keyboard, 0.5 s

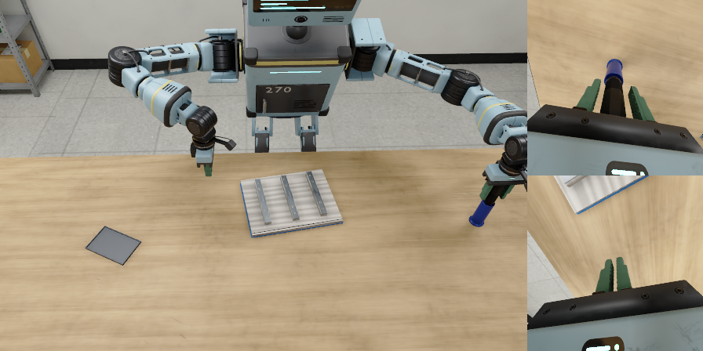R -177 960 919, 0 100 0, 1 0 -100, 7. L 726 970 828, 1 100 1, -100 1 -4, 50. Base. Camera 1871, 0 73 68, 100 0 0

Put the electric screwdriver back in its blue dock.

L> r16
